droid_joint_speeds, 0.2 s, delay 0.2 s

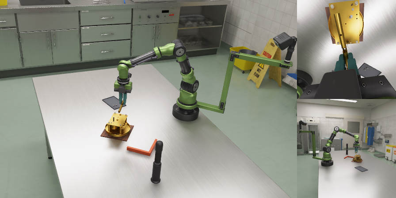R joints 19 26 -37 95 -5 77 -96, 292 -313 161, 0 1 -100, 24 -97 -1, 12. Camera 1715 333 1079, -82 -28 -50, -36 93 7

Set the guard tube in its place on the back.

[0.00, 0.28, 0.10, 0.01, 0.29, -0.36, 0.24, 0.92]
